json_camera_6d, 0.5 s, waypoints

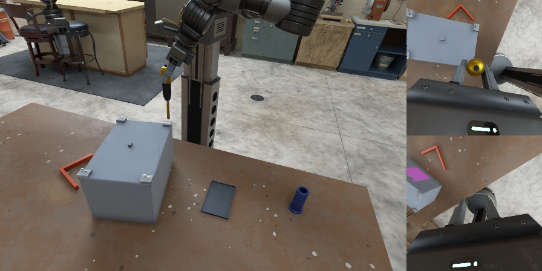R -583 -354 984, 8 91 41, -74 -22 63, 39. L -120 -194 767, -51 66 55, 14 -58 81, 34. Base. Camera 678, 5 -81 -58
{"right": {"position": [-0.583, -0.354, 0.984], "rotation": [-0.664, 0.356, -0.657, -0.744, -0.225, 0.630], "gripper": 0.039}, "left": {"position": [-0.120, -0.194, 0.767], "rotation": [-0.848, -0.489, -0.205, 0.136, -0.575, 0.806], "gripper": 0.034}, "base": [0.000, 0.000, 0.000]}

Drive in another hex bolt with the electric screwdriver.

{"right": {"position": [-0.583, -0.354, 0.985], "rotation": [-0.664, 0.356, -0.657, -0.744, -0.225, 0.630], "gripper": 0.039}, "left": {"position": [-0.238, -0.210, 0.779], "rotation": [-0.786, -0.617, -0.029, 0.379, -0.520, 0.765], "gripper": 0.000}, "base": [0.000, 0.000, 0.000]}
